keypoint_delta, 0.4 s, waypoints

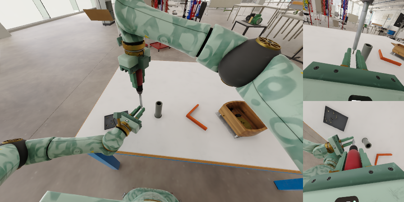R -53 256 336, 0 100 0, 58 0 82, 35. L -56 426 328, 50 7 86, 86 0 -50, 16. Base. Head 6 48. Camera 1299, 0 74 67, 100 0 0

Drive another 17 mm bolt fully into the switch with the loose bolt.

R500489499506500509493500492 L500500500
